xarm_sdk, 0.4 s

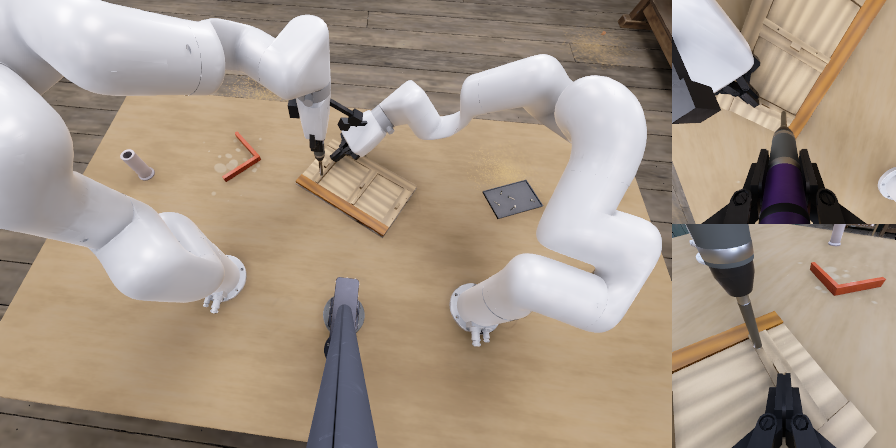R 462 66 50, -41 72 -57, 87 50 1, 0. L 397 113 192, 1 -1 -100, -100 0 -1, 29. Camera -101 7 785, 41 5 -91, 12 -99 0
right.set_servo_cartesian([462.5, 66.3, 50.3, 179.3, -55.5, 120.6])
right.set_gripper_position(0)
left.set_servo_cartesian([396.6, 113.4, 191.6, -179.6, -0.6, -89.9])
left.set_gripper_position(280)

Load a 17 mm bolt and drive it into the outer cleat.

right.set_servo_cartesian([461.9, 65.3, 47.5, 179.8, -55.3, 120.2])
left.set_servo_cartesian([396.6, 114.3, 191.2, -179.9, 0.0, -89.9])
left.set_gripper_position(0)
